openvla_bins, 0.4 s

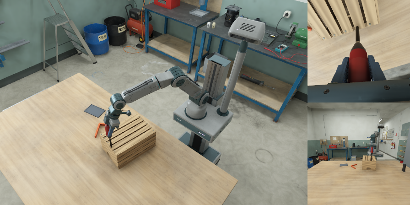R -264 170 1334, -33 78 53, 44 62 -65, 37. Base. Camera 1351, 2 -73 -68

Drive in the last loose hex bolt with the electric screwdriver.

136 124 110 128 128 128 61 128 128 128
